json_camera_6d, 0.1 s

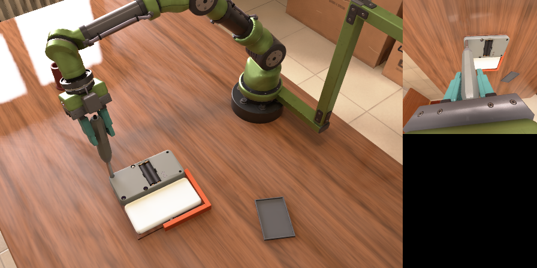R -231 1 925, 22 82 53, 78 -48 41, 34. Camera 912, 0 -65 -76
{"arm": {"position": [-0.231, 0.001, 0.925], "rotation": [-0.589, -0.320, 0.742, 0.777, -0.477, 0.411], "gripper": 0.034}}

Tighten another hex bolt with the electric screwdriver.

{"arm": {"position": [-0.231, 0.002, 0.925], "rotation": [-0.589, -0.321, 0.742, 0.777, -0.477, 0.411], "gripper": 0.024}}
